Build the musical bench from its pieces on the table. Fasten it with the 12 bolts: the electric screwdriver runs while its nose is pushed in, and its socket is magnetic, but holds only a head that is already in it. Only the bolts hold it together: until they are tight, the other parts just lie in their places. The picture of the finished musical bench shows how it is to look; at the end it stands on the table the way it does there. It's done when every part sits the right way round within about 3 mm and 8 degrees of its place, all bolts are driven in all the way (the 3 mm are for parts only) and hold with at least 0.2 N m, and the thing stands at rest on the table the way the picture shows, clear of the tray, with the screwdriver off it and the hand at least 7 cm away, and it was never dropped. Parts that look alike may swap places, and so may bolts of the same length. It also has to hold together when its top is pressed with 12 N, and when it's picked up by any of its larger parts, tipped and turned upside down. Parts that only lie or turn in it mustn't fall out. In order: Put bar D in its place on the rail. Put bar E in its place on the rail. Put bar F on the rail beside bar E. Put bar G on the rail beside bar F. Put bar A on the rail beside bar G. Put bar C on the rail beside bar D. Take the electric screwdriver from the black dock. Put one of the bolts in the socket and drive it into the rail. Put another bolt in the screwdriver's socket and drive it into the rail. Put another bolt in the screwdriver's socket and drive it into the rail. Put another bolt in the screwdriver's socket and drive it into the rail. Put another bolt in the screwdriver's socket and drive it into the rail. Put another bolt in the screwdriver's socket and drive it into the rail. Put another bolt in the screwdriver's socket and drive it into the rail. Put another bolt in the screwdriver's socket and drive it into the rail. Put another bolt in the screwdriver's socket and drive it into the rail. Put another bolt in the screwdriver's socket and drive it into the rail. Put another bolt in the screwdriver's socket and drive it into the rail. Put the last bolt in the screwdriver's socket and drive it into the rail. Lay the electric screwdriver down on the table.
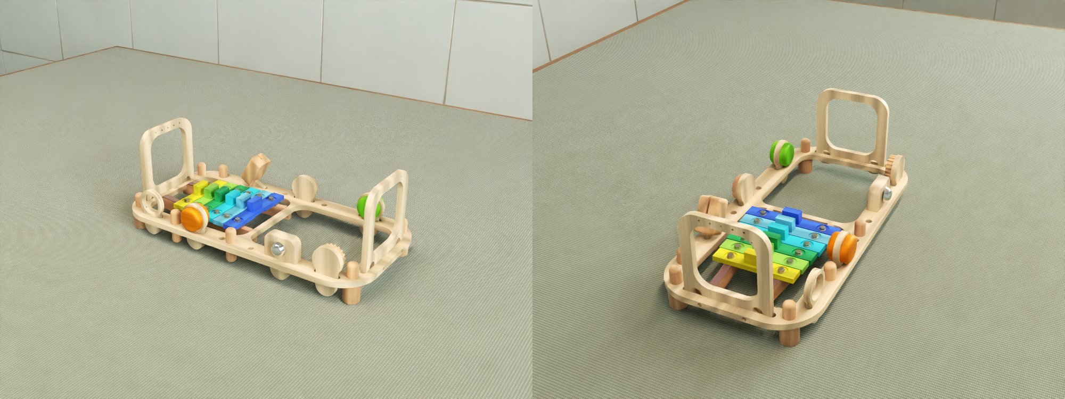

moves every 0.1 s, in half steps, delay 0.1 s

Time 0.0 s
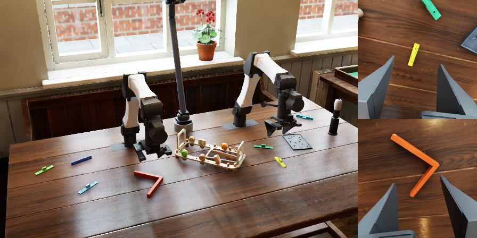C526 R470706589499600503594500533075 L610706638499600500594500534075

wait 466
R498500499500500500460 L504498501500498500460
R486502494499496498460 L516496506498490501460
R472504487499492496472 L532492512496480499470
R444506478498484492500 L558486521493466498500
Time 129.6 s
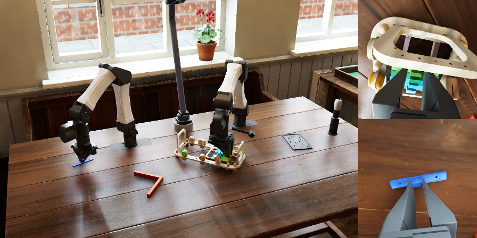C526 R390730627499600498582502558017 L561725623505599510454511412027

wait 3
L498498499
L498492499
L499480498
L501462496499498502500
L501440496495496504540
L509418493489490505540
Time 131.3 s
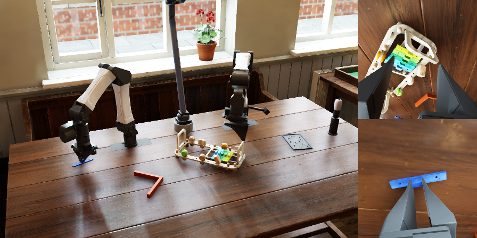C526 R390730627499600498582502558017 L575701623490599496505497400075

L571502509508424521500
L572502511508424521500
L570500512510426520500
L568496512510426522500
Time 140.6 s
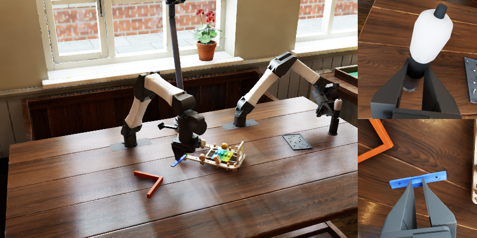C526 R503709596508600497557498582017 L696708682514548414402492480029

R620496597502490499500
R612496606504490499500
R601498611504490499500
R596502613502490499500
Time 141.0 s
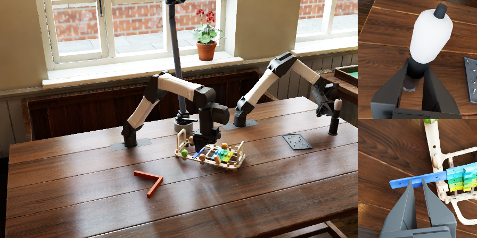C526 R526708615509600499552496586017 L696708682514548414402492480029

R581510606502492501500
R564520590504494505500
R543532565504496507500
R524542541505496509500
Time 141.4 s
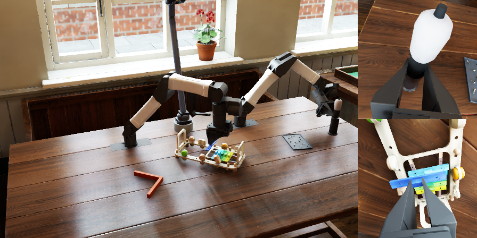C526 R538711631508600502548495588017 L696708682514548414402492480029

R510540520505498509500
R505532509
R503520503501500504500
hold
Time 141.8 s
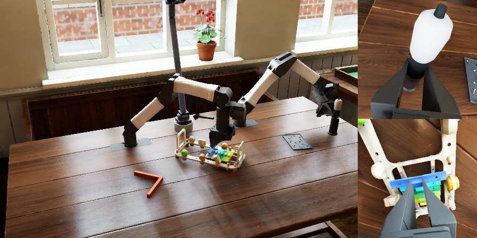C526 R539716634504600503547495588017 L696708682514548414402492480029

hold
hold
R501506502
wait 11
R499510502
R499514502
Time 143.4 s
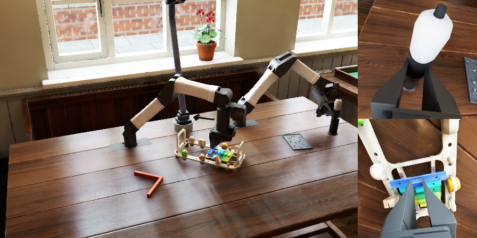C526 R539716634504600504547495588017 L696708682514548414402492480029

R499520502
R501522502
R500522500
R500520500498498501500
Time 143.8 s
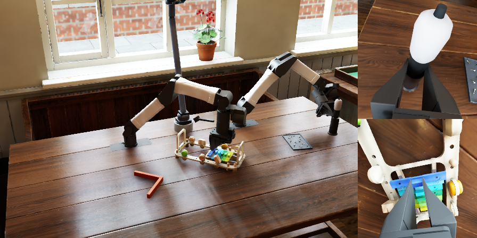C526 R539720634503600504547495588017 L696708682514548414402492480029

R501516502
R501512498
hold
R501506502
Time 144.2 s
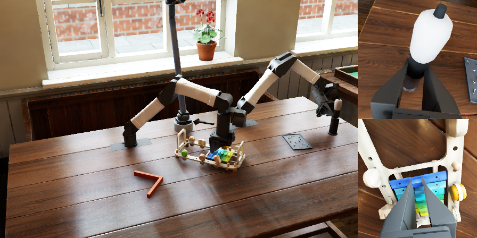C526 R539722633503600503547496588017 L696708682514548414402492480029

hold
hold
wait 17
R498504501501500502510 L499486498498500499500
L502458499494500493500
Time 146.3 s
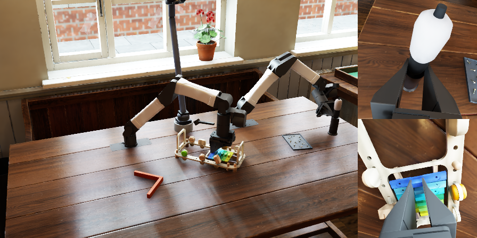C526 R539722634503600503547496588017 L696708682514548414402492480029

L504428499489502491500
L501402498
L503378497
L501364496
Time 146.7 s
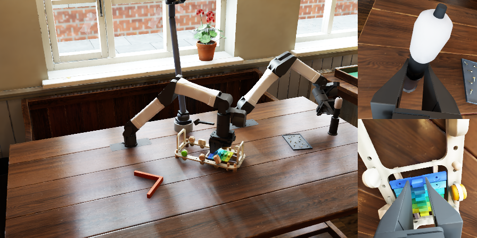C526 R539722634503600503547496588027 L697704683514548413402492480029

L498358494
L493358491490504488500
L487370477489508491500
L475390453489514489500
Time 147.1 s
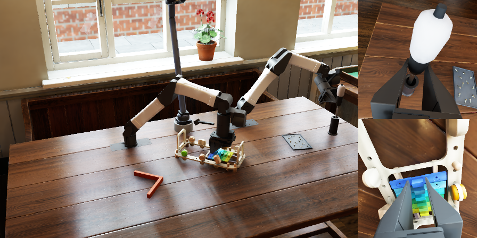C526 R539722634503600503547496588027 L697687682514548413402493480029

L458412424490522486500
L444440403489530484500
L435458392489536484500
L426472390487538485500
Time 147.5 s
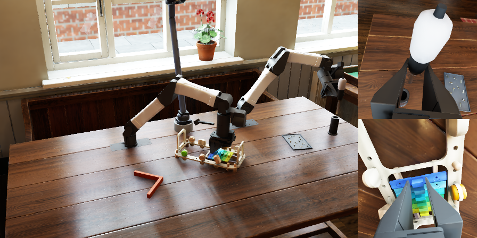C526 R539722634503600503547496588027 L691677670505547412400497493029

L418474390487538485500
L410478394486538485500
L409478397486536485500
L404480400484538486500
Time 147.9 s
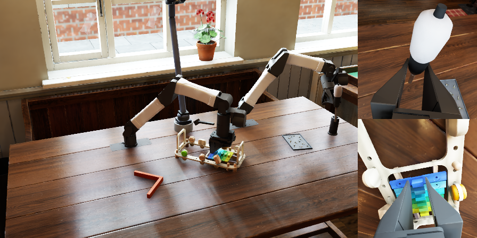C526 R539722634503600503547496588027 L678680651488547413401502515029

R500502500 L399478406484538486500
R500496500500500500500 L393480415484538488500
R501486502 L388478425482538488500
R503474503499498498500 L381476431482538488500
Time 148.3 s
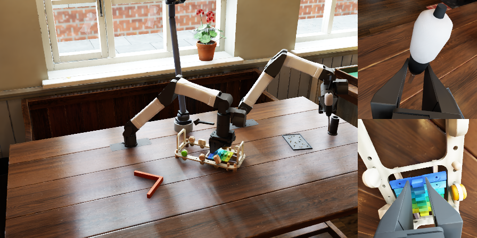C526 R539722634503600503547496588027 L662683636472546416407508535029

R506460498500496494533 L377478437483538490500
R515448494498490484500 L375480439481538493500
R526438491497482474500 L372486444481538493500
R534436488494474464500 L371488453481538493500
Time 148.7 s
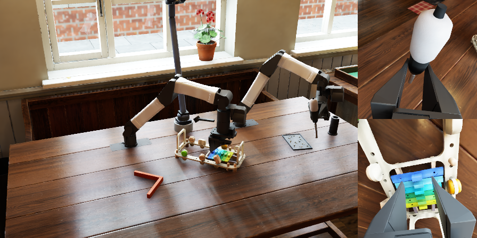C526 R540716633508600503544494590060 L642685625457546422418515555029

R542438486492466455500 L365486461482538495500
R548436487487460447500 L365484469480538495500
R550434486483456447500 L363486476481538497500
R551430488481454445500 L363488484481538497500
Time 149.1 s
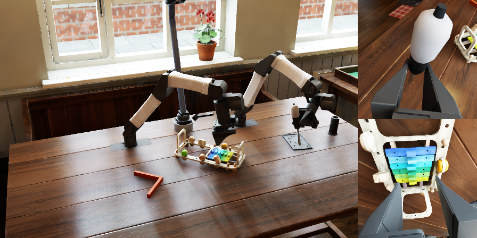C526 R547707631530596503525490596060 L622688619444545430431520569029

R549424490477454446500 L363490492481538499500
R543418492472456445500 L365494500481540499500
R540414493469456446500 L369496507482540501500
R534408495465458448500 L375496512482538501500
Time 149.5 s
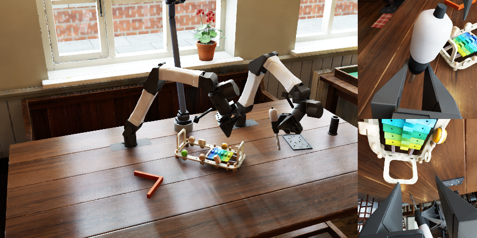C526 R556693629561579503493501600060 L597692617430544444451527583029

R529408498463460450500 L388492516482532503500
R526414503464464452500 L411486514485526504500
R525430508468470459500 L439480513487518506500
R526452505477478469500 L466474505
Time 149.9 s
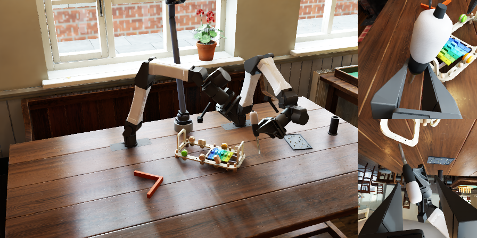C526 R562678630581559505474527593060 L580696620422544456468531589029

R526472503484484480500
R526488503
R519496503
R515502502498498499500
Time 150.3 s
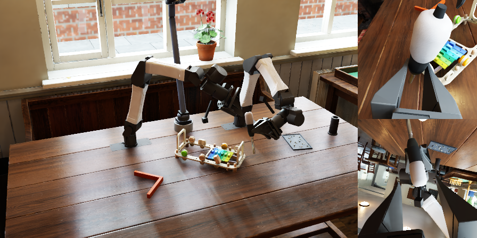C526 R566674630586550507471538588060 L577696621421544457470533590029

R508504500
hold
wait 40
R508502500
R513504501
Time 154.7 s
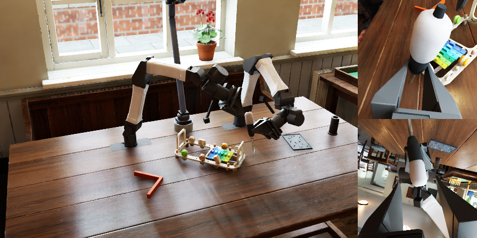C526 R567674630586550507471538588060 L577696621421544457470533590029

R521508500499500498500
R530510502
R538514502
R540518503
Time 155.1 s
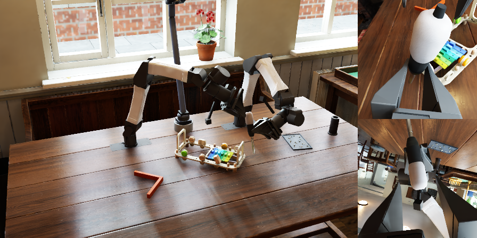C526 R570676630586550507471538588060 L577696621421544457470533590029

R540520503
R536520502
R532516502
R523512502
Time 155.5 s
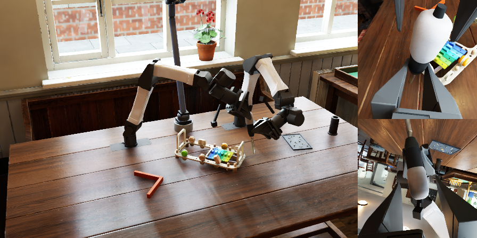C526 R576679631587550507471539587060 L577696621421544457470533590029

R517506501
hold
R506500500501500498460
R504500501501500498460
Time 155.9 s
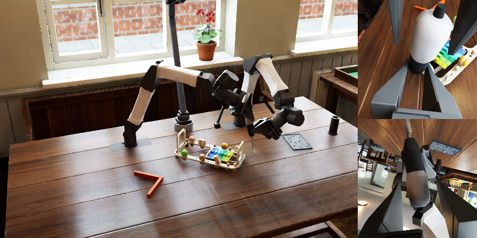C526 R578680631587550507471539587060 L577696621421544457470533590029

R505502505500498500460
R502504501500500500466
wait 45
R504498501 L494470500492502508527
R508474498495500491500
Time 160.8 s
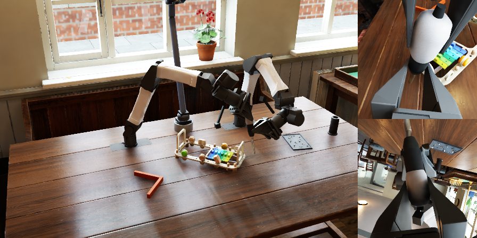C526 R579680631587549508471538588034 L577696621421544457470533590029

R513450494493500481500 L496472501
R515442494492500479500
hold
hold
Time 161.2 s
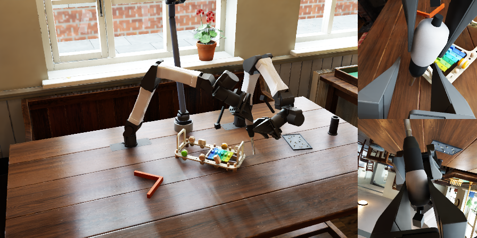C526 R579680631587549507471539588034 L577694621420541457469533589056

hold
L507488502498500499500
L516492504499498498500
L528492511501498498500
L540490516503498495500
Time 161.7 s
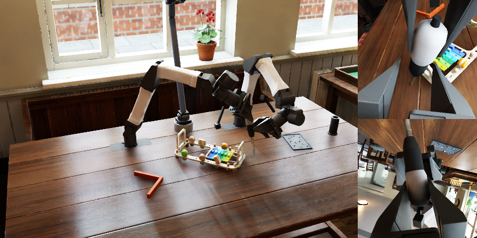C526 R579680631587549507471539588034 L579693622420542457469533589056

L554494524504500491500
L564504528506502484460
L578526532509504473460
L588546534510504460460
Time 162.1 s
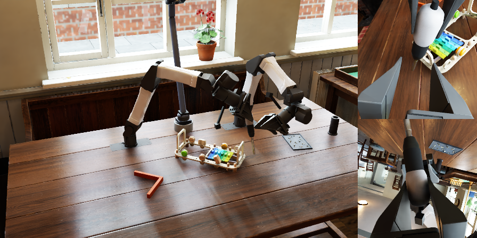C526 R579680631587549507471539588034 L589694626424550459472533590029

L601566536513506449481
L611576540517506443500
L622578545521508440500
L629572553523508442500
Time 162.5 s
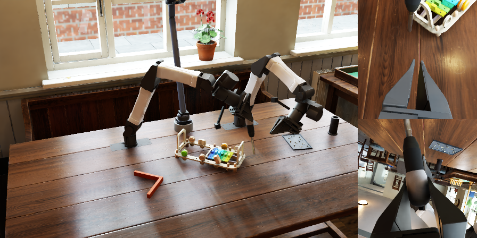C526 R579680631587549507471539588034 L607705633442575468486530594010

L631562561524508446500
L631554567527508449500
L629546574530510452500
L623538578531510456500
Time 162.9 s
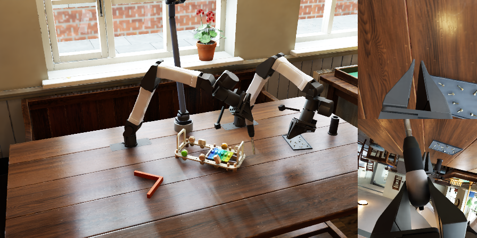C526 R579680631587549507471539588034 L629715644468593484499517599010

L615532576531508460500
L603530571530508465500
L581530560525506472500
L559528548519504480500
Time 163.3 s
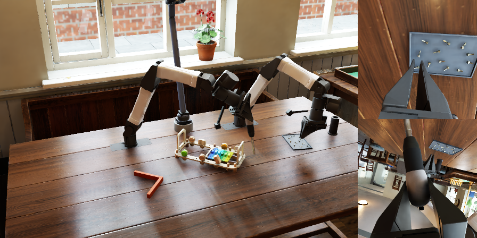C526 R579680631587549507471539588034 L646720657488599502506498600010

L537524529511502489500
L519518516507502494500
L507514509
hold
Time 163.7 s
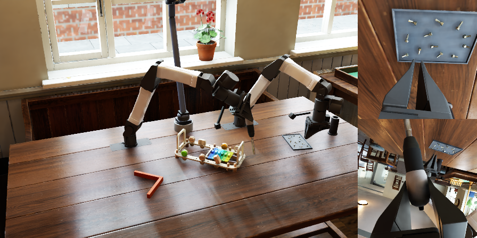C526 R579680631587549507471539588034 L651723660494600507507493600010

hold
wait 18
L501508504
L501512502502498499500
L501516502502496499500
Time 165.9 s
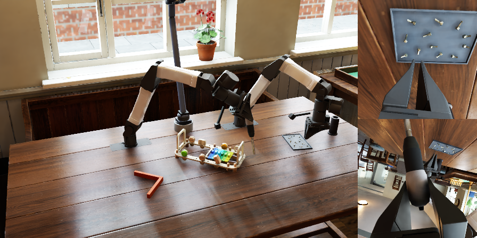C526 R579680631587549507471539588034 L650724660494600508507493599010

L501526504
L499532502502496501500
L497534505502494501500
L499530504
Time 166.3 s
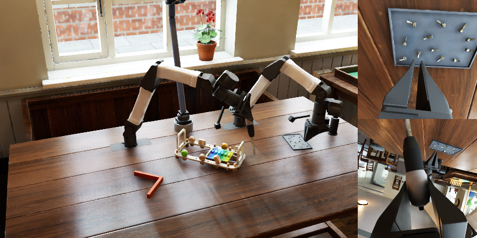C526 R579680631587549507471539588034 L651727661494599508505492600010

L499528504502496499500
L501524502
L499520504
L502514506
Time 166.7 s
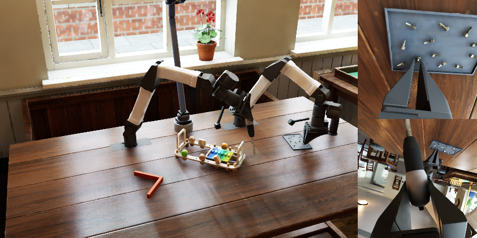C526 R579680631587549507471539588034 L650731661494599508503492600010

L499512504
L501510504
hold
L501510504502500501497
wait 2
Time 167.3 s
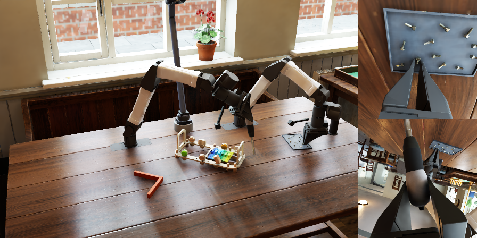C526 R579680631587549507471539588034 L650731661494599509503492600005

hold
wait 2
L501510502502498499497
hold
hold
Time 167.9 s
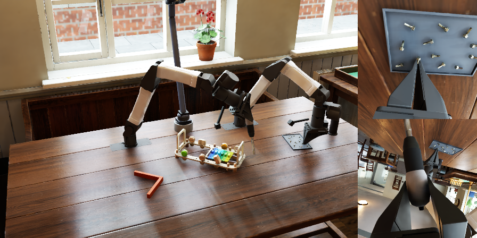C526 R579680631587549507471539588034 L650731661494599509503491600002

hold
L501510502
hold
L502510501500500500507
L501510502
L501510502
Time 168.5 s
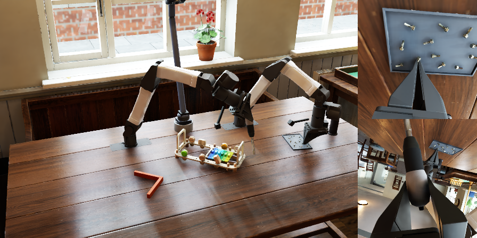C526 R579680631587549507471539588034 L650731661494599508503492600002

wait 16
R511436495499504480500 L500500500
R509428493504508476500 L502492499
R505414496513516472500 L502490501500498500500
R498400494524526468500
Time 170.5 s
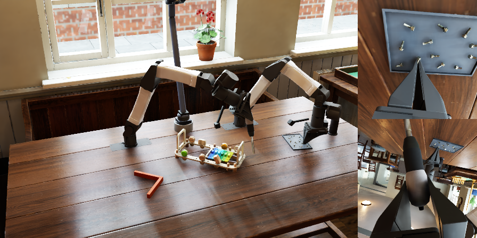C526 R578678631588546505477534591034 L650731661493599509503491600002

R494392493535534463500
R490392494543540459500 L503494497
R487404499548540457500 L493482491496498501500
R488420501552538454500 L478466487494496508500
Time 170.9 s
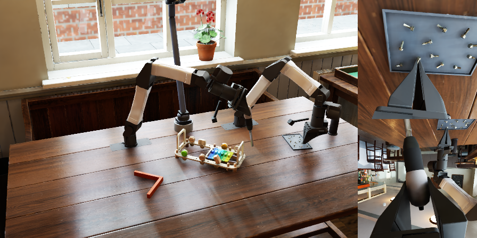C526 R575670631593536495502509600034 L649730661493599509503491600002

R487436504553536452500 L450454485493492519500
R483446507554534450500 L422450480492486529500
R477450508555532445500 L396454477490480540500
R474446509555530443500 L377460474490474546500
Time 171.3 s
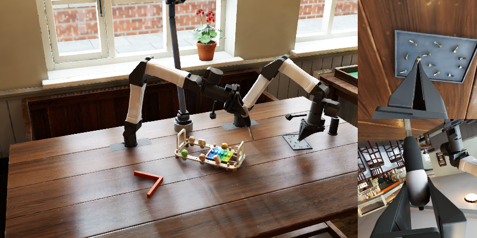C526 R572670632596525485521476595034 L640724658481598504498496600002

R470444512552524442500 L363468478494470554500
R471444514547520443500 L357470478496466559500
R480448518538514450500 L362470482501464562500
R489450513528512457500 L370464486503462562500
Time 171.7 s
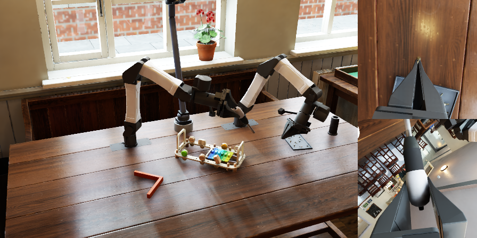C526 R566673635596510475526440575034 L615718653447584491478496597002

R502452514516506467500 L385462488505466555500
R508454512 L401462488507472546500
R510446507 L425466490507482531500
R509444502 L442470493506488521500
